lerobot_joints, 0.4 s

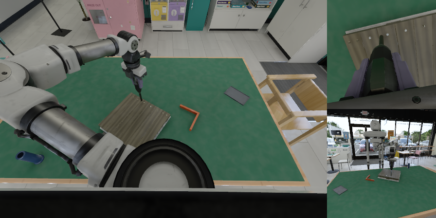R joints -69 109 101 107 74 75 -1, 706 140 208, 0 1 -100, -54 -84 0, 34. Torso joints 682. Base. Camera 240 1 700, 53 0 -85, 1 -100 0
{"j1.pos": -68.7, "j2.pos": 109.3, "j3.pos": 100.5, "j4.pos": 106.6, "j5.pos": 74.1, "j6.pos": 75.2, "j7.pos": -1.2, "grip.pos": 31, "t1.pos": 682.4, "forward.pos": 0.0, "left.pos": 0.0, "turn_left.pos": 0.0}

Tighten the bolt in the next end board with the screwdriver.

{"j1.pos": -68.6, "j2.pos": 109.6, "j3.pos": 100.5, "j4.pos": 109.3, "j5.pos": 74.4, "j6.pos": 74.5, "j7.pos": -3.9, "grip.pos": 22, "t1.pos": 682.6, "forward.pos": 0.0, "left.pos": 0.0, "turn_left.pos": 0.0}
